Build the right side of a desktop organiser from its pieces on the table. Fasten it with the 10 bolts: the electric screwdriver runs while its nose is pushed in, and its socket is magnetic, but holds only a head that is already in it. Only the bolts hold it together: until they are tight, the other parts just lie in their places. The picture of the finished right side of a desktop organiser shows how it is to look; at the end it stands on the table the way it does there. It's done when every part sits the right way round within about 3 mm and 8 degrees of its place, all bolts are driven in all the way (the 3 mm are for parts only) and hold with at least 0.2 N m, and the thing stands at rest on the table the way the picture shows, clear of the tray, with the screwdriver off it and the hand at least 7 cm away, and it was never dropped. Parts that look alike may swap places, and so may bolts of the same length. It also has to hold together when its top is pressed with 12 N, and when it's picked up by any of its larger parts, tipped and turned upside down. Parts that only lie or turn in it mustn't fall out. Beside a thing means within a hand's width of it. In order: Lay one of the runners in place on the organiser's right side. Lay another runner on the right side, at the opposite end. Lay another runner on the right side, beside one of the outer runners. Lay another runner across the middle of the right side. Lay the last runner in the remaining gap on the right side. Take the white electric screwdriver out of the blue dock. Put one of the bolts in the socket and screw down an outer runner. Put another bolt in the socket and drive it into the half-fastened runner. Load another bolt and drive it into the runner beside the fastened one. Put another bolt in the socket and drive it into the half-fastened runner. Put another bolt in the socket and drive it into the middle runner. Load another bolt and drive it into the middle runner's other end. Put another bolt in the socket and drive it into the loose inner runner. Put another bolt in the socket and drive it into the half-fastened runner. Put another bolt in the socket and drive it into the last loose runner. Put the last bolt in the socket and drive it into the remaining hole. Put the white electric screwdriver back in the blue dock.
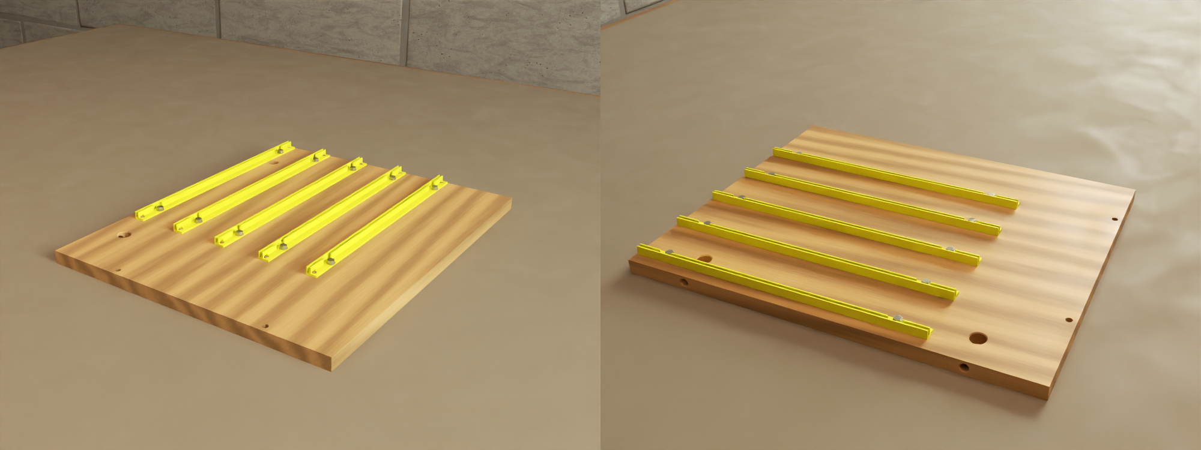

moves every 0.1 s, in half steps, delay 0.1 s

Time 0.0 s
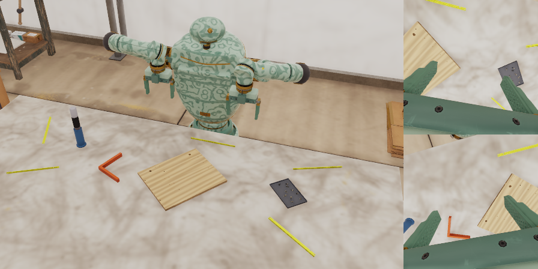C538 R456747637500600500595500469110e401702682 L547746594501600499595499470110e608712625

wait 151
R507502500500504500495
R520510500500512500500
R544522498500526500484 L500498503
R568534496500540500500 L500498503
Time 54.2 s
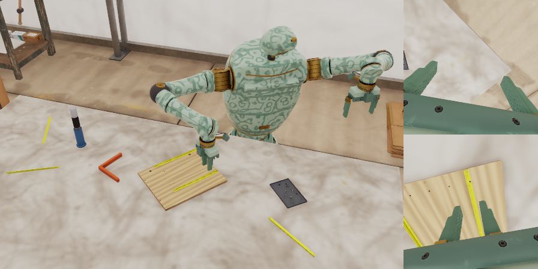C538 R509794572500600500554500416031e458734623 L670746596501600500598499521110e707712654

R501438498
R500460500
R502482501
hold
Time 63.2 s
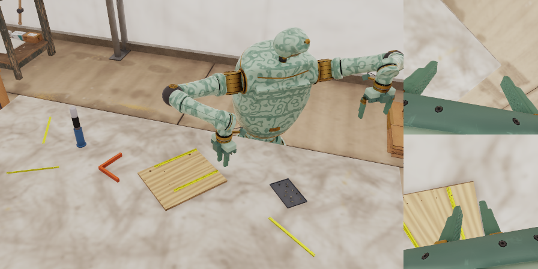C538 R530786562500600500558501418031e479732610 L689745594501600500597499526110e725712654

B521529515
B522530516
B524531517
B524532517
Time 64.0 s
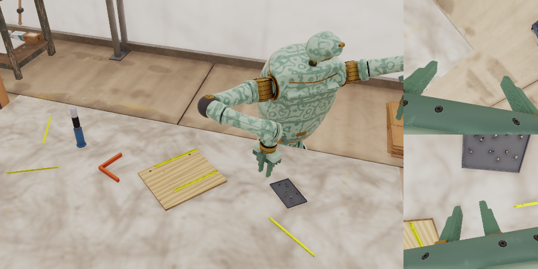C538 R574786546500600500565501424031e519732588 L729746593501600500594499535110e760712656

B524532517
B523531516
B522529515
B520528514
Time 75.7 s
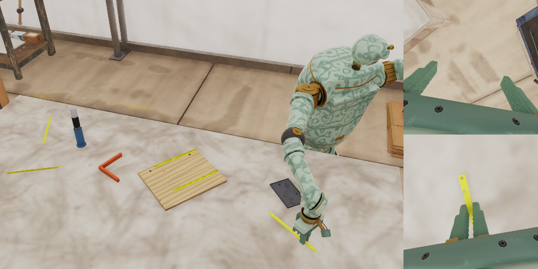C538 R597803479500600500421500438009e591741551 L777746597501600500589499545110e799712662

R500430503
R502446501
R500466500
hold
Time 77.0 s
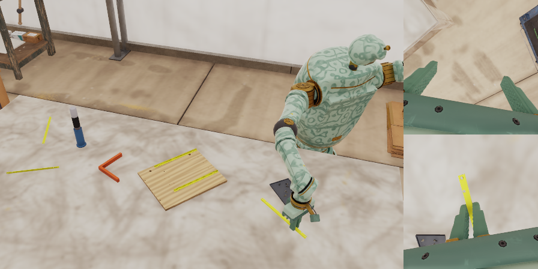C538 R582791484500600501418500443009e580736556 L768746590501600500592499540110e793712654

B481474431
B480472427
B480473429
B482475435
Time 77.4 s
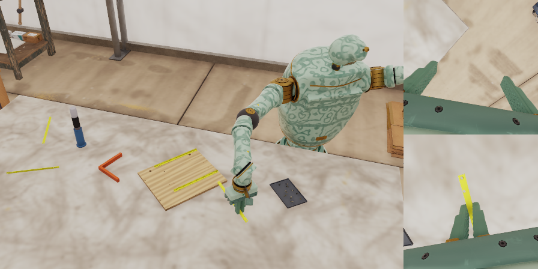C538 R526791509500600501407500463009e536736583 L731746571501600500598499519110e767712626

B485479445
B489484458
B493490474
B497495487
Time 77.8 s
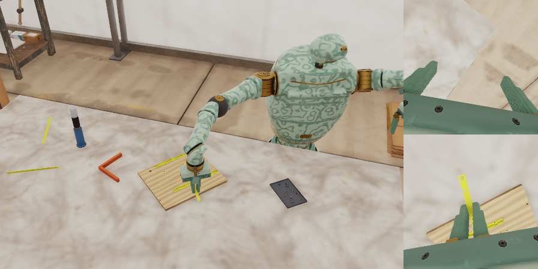C538 R495791531501600500403501476009e519736599 L706745565502600500600498505110e753712616

B499494487
B498488475
B497480459
R492502504 B496474445
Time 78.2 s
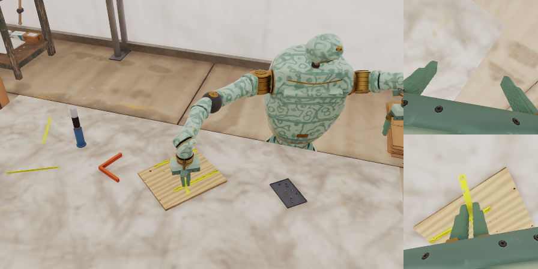C538 R481791541500600501402500482009e506736611 L695746561501600500600499498110e741712607

R496500502500500500500 B495470435
B493467429
B493466428
R500498503 B494468431
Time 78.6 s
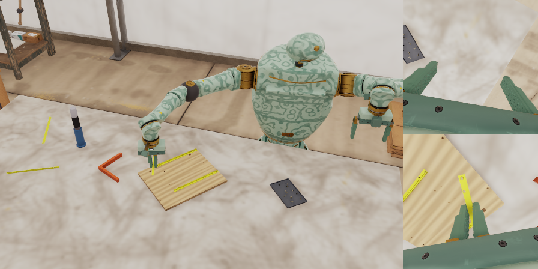C538 R447791570500600501400500499009e486736631 L661746554501600499598499482110e718712593

B495471437
B495476449
B497482462
B499490478
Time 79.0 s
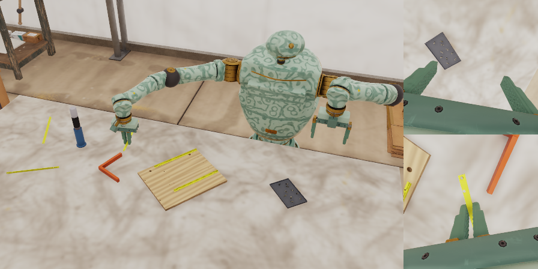C538 R414791611501600501402500518009e464736665 L621746554501600499593499463110e683712581

B500495489
B502493485
B504486470
B506479454
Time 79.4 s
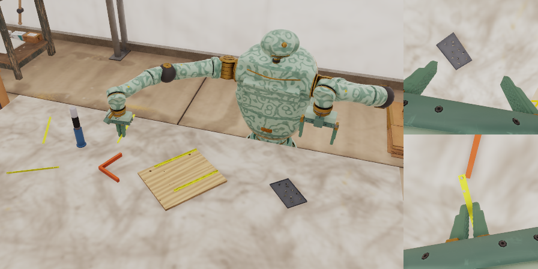C538 R410790620500600501402500522009e461736670 L614746554500600499591499459110e677712579

B507473442
B508469434
B508467429
B508467428
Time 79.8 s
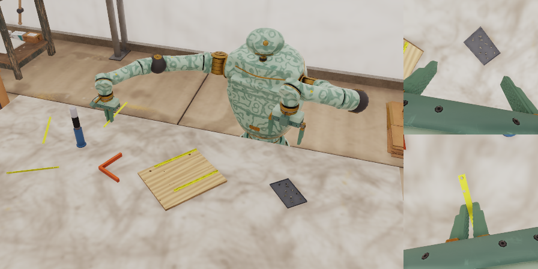C538 R386791660500600501408500540009e444736704 L574746558501600499582499443110e637712569

B508469431
B507472440
B506478453
B504485467
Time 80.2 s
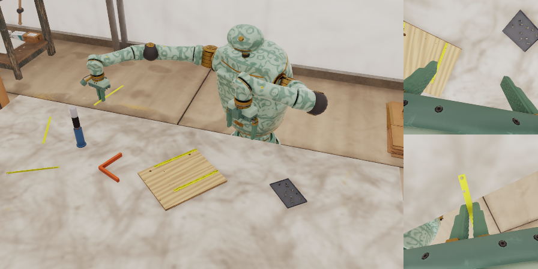C538 R370791704501600500417500556009e436736734 L536746568501600499570499429110e602712568

B502493483
hold
hold
hold
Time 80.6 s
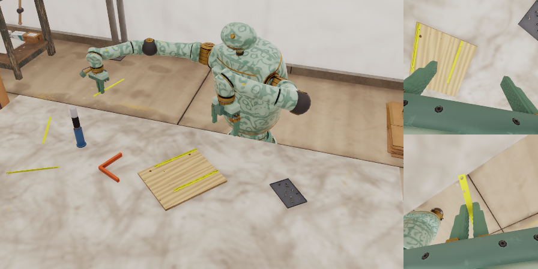C538 R368791714501600500420500560009e436736739 L528746572500600499567499426110e596712568

hold
hold
hold
hold
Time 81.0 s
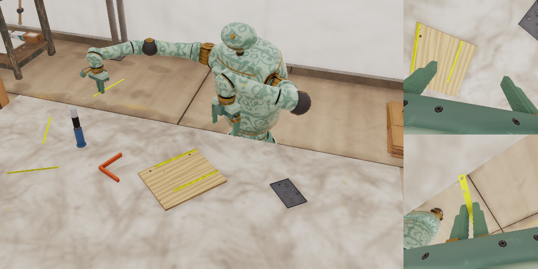C538 R368791715501600501420500560009e436736739 L528746572500600499567499426110e596712568

hold
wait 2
R503498500
R512494491496496495500 L497500508502502504500
R524488478491492488500 L491504516506506509486
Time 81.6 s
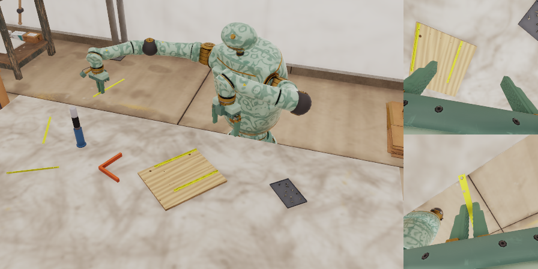C538 R368791714501600500420500559009e436735739 L528746572500600499567499426110e597712568

R545480456484484478500 L481510526510512517500
R564472438477478470500 L471514538514516525474
R574464428472474467500 L463516550516522532500
R580460423466472465500 L456516559518526539484
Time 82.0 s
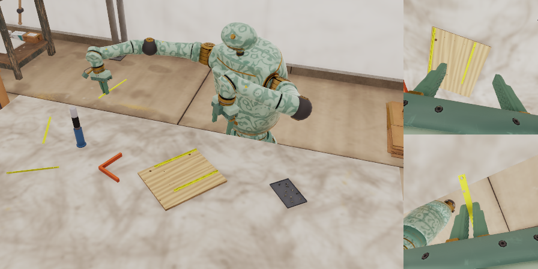C538 R378787704518598489415521548009e436734738 L523748578487599507559514420080e598717566

R582460421465472464500 L453518562518526543500
R582460424464474465500 L453518562516524545486
R583458422461476466500 L453518562515524546500
R584456425458476466500 L455516564514524548484
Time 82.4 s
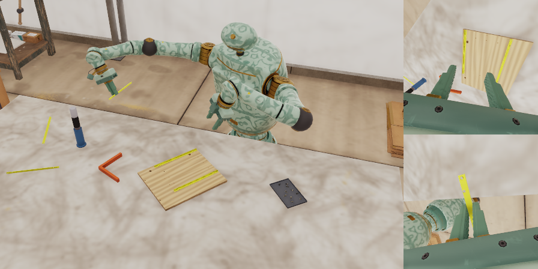C538 R395778688544585472417551522009e435734735 L513752591461589523535538414050e600728564

R584456425457478468500 L455514564513524550500
R582456424456480469500 L453514562512522551496
R578456426454482471500 L454512561509520552500
R578454426452484471500 L454512561509518552500
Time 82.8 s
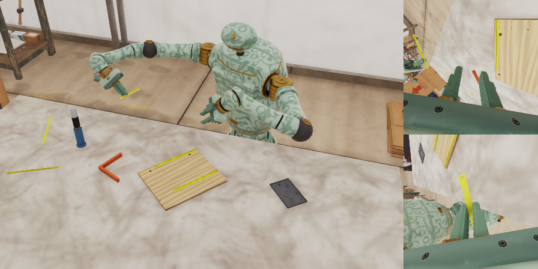C538 R413769670568559456431571487009e435739735 L502756605436566540501553415029e602744563

R577454428450486473500 L456512559508516553500
R575452426450488473500 L457512560506514552500
R575452426450492473500 L461510556504510548500
R575452426449494472500 L463508550504508541500
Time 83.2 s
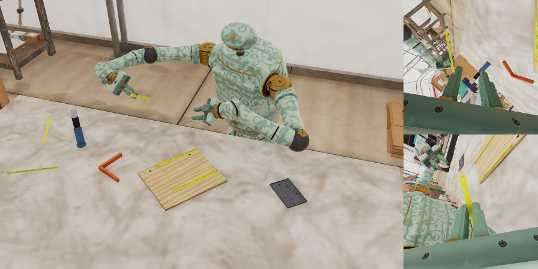C538 R429759654581528448447572456009e435747735 L493758617422538550473551419029e600757564

R574452428448496473500e505544486 L466508542504504528500
R571452428449500474500 L469510534501502518500
R570454430451502476500 L475508524
R565458436454504475500 L478506516
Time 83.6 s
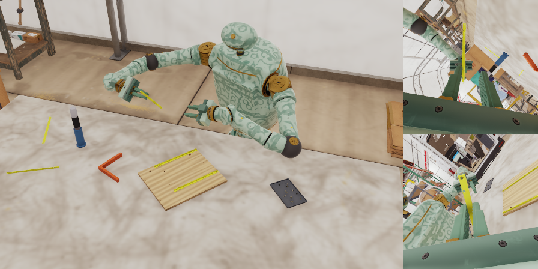C538 R442751641584498446459562433009e436754732 L487760624419526552464548420029e595764566

R551466448463504480500 L484504511
R534478465474504485500 L491504508
R518488483
R506496495495502496500 L499500502
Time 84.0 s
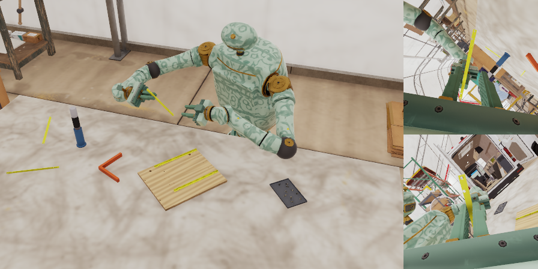C538 R451745631581475448464549421009e438763726 L484761626419526552464548420029e590767567

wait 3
R502498501
hold
hold
L492502507
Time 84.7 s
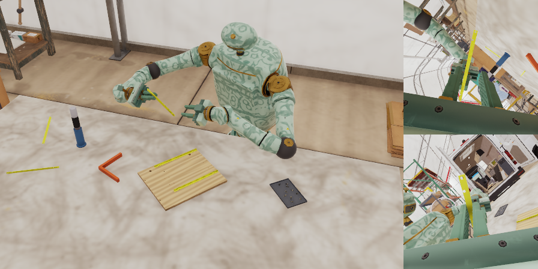C538 R452744631581474447464549420009e438764726 L483761626419526552464548420029e590767567

L484506515500498500500
L472512524500496497500
L463516530498496496497
L458518533497496498507
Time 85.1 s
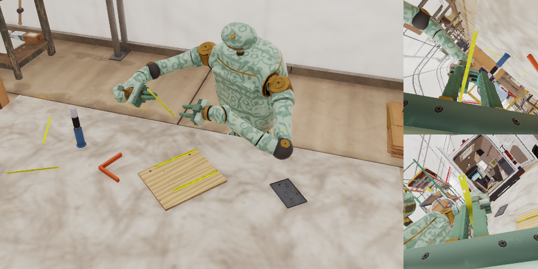C538 R452744631581474447464549421009e438764726 L479763630418527551466548419028e583769568

L456518532498496499493
L456518532
L457514528500498500496
L465512524
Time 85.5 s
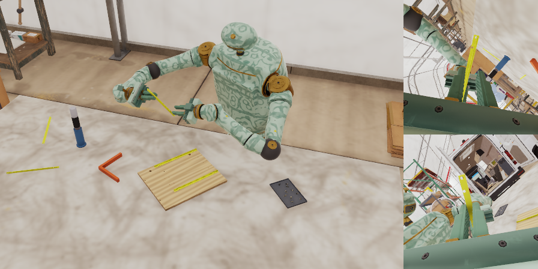C538 R452744631581474447464549421009e438764726 L469767636418528549468548418015e572774573

L475508516
L486506509
L492502507
L498500503
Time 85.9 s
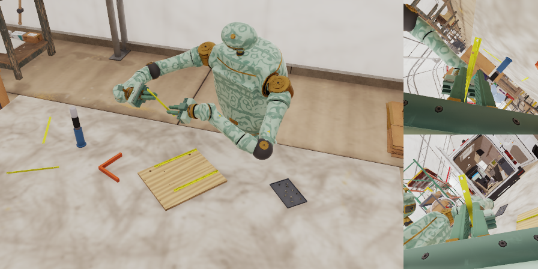C538 R452744631581474447464549420009e438764726 L464769639417528549468548418015e567775575

hold
L502500501500500500494
hold
L502498501500500500497
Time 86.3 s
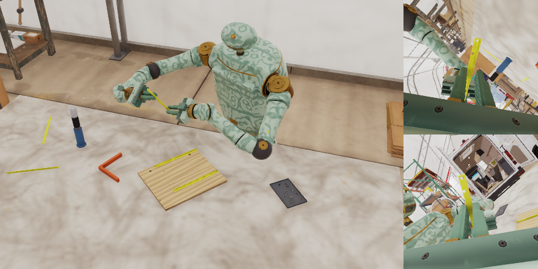C538 R452744631581474447464549421009e438764726 L464769639417528549468548418009e567776576

hold
L500498500500500500497
hold
hold
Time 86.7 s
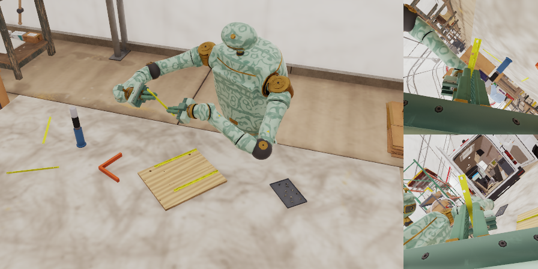C538 R451744631581474447464549421009e438764726 L464769639417528549468548418003e567775575

L502498501500500500504
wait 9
R502500501500500500518
hold
hold
hold
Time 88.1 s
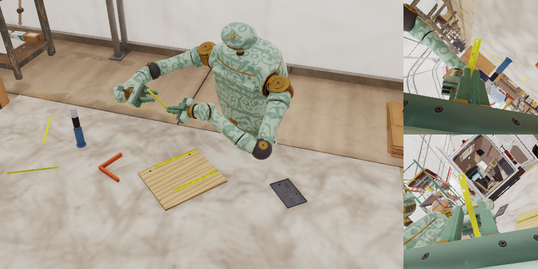C538 R452745631581474447464549421027e438764726 L464769639417528549468548418003e567775575

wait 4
R499498502
R483504512
R465512526
R442520541 L500500500497502500500
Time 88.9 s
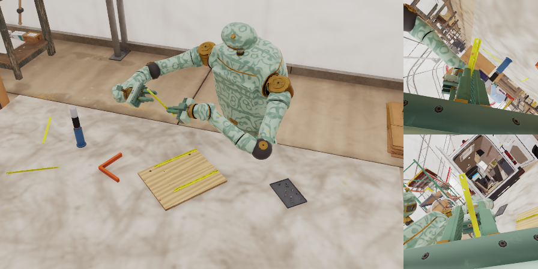C538 R448746634581474447464549421027e438764727 L464769639417528549468548418003e567775575

R426522552 L501502496492504501500
R432522557505502506500 L502510481472508501500
R450518560515506514500 L501520466450516503500
R485510564531516528500e493454592 L502526457436524502500
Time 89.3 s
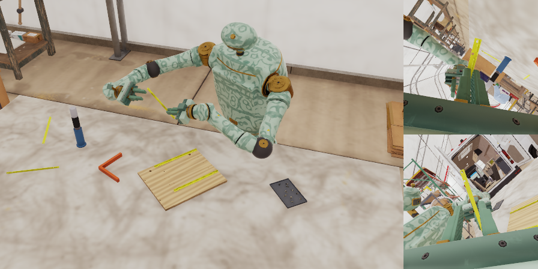C538 R434751645581480444460551424027e438761731 L464771636420536548462531413003e567769573

R512502567543524542500 L503528452432530501500
R530496573551528548500 L504528451430534500500
R532498574553530550500 L504530448430538500500
R531498576554534551500 L502530447431544498500
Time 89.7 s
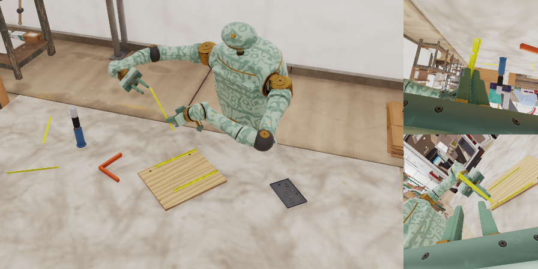C538 R439751659567526431431555453027e440748758 L464778625430558542441487420003e566757569

R528496579553534550500 L506528449435546496500
R527494580550534550500 L506526449438548496500
R524492581550536550500 L505526446439552494500
R522490581550536550500 L504526448444556491500
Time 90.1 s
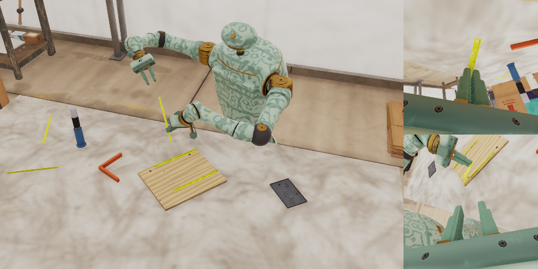C538 R444750674537565434409539487027e447740772 L465783615443575534421462452003e563752570

R520488583548536549500 L504526448447558490500
R518488573540532543500 L505526446450560490500
R515490556530524533500 L505524446452562487500
R509494532520514517500 L505524446456564485500
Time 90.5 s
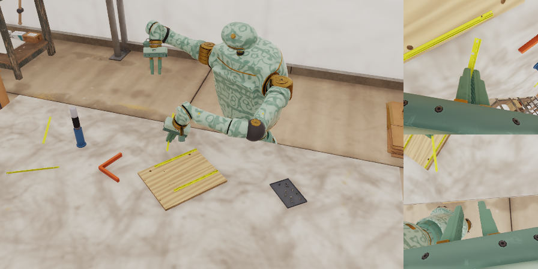C538 R447748690497588453402507519027e452736778 L466789604462590523408460505003e557748572

L505524446460566483500
L506524445464568481500
R503498500 L505524446467568478500
L506524449472566477500
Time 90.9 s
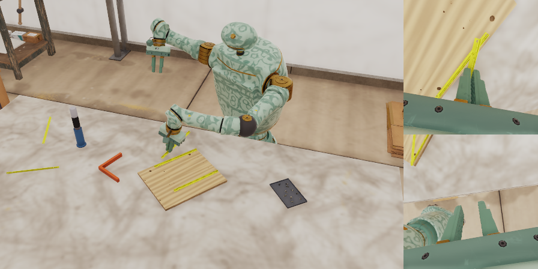C538 R448748692491591459403501523027e451735777 L467795591486599509423484562003e546746579

R502498501 L505526454477560478500
L504538468485542484500
L504546485493522492500
L501544496497508498500
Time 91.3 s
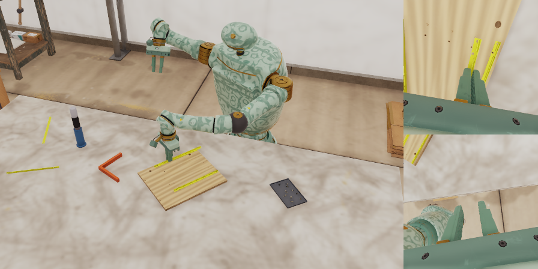C538 R448748692492591459403501523027e451735777 L467802585500600500446500584003e540749585

L500534500
L500518503
L502506501
hold
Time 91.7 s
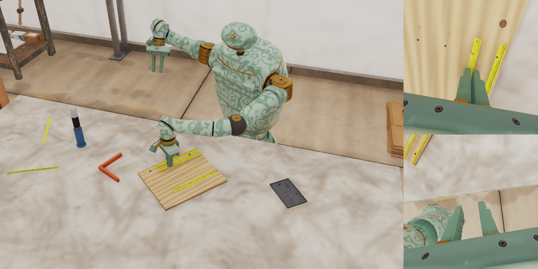C538 R448748692492591459403501523027e451735777 L467807585500600499447501585003e540751586

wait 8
L500500500
L502506501
L502510501502498501500
L503512500
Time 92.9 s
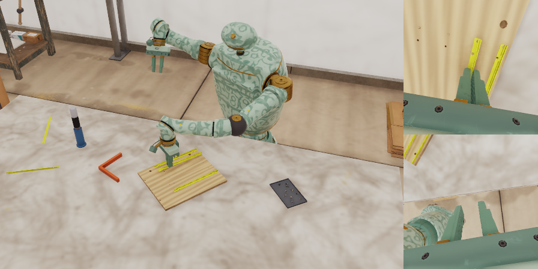C538 R448748692492591459403501523027e451735777 L467807585500600499447501584003e540752586

L503512500
L502510501
L502506501
hold
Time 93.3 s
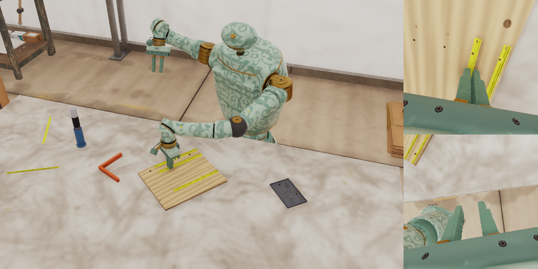C538 R448748692492591459403501523027e451735777 L467810585500600500446500584003e540753585

hold
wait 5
L500500500500500500515
L500500500500500500510
hold
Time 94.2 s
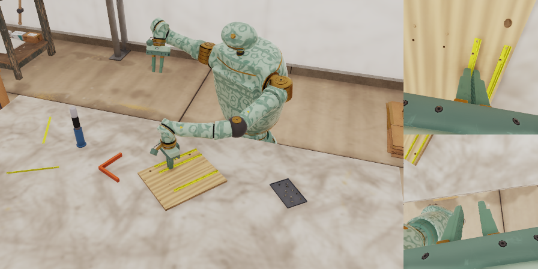C538 R448748692492591459403501523027e451735777 L467810585500600500446500584003e540753586

L502498501
hold
hold
hold
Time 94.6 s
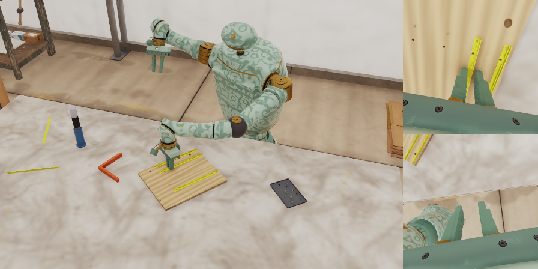C538 R448748692492591459403501523027e451735777 L468810585500600500446500584013e540753585

hold
L500498500500500500505
L500490500
L500476500500500500509
L502454501
L500432503500500500506
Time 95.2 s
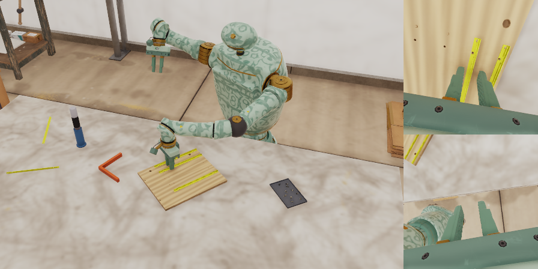C538 R448748692492591459403501523027e451735777 L467808584500600500446500584023e540752585

L499418502
L499416502
L502428501e498452499
L502442501
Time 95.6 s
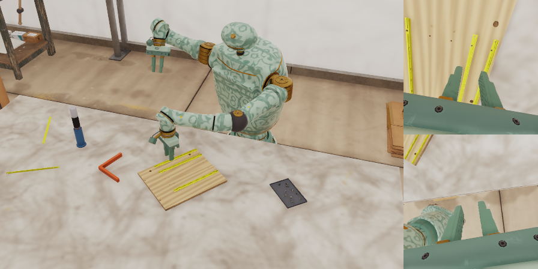C538 R448748692492591459403501523027e451735777 L467791585500600500446500584029e540741585

L501464498
hold
hold
hold
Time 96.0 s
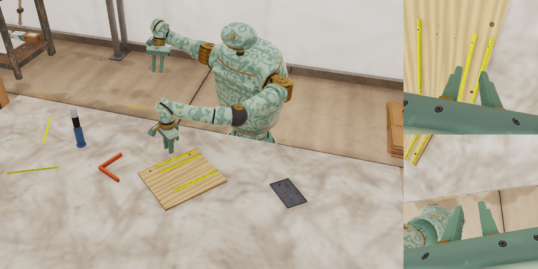C538 R448748692492591459403501523027e451735777 L467785585500600500446500584029e539738585

hold
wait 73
B501498501
B504493503
B507485506
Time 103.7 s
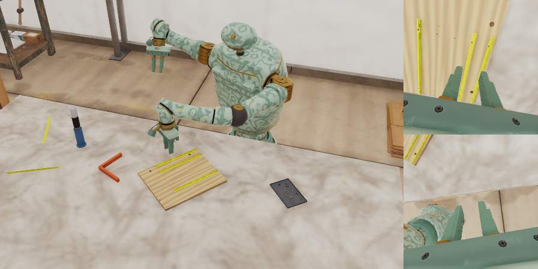C538 R448748692492591459403501523027e450735777 L467785585500600500446500584029e539738585

B511477509
B515471512
B518466515
B520461517
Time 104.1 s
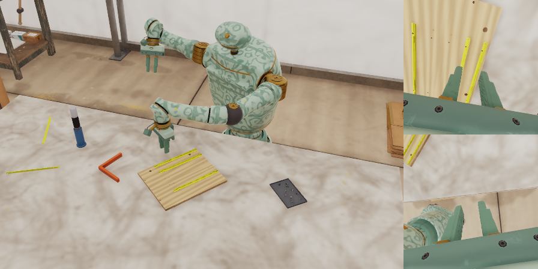C538 R437748692493591459402501520027e435735777 L460785586500600500443500582029e531738588

B521458518
B522458517
B521459517
B520461517
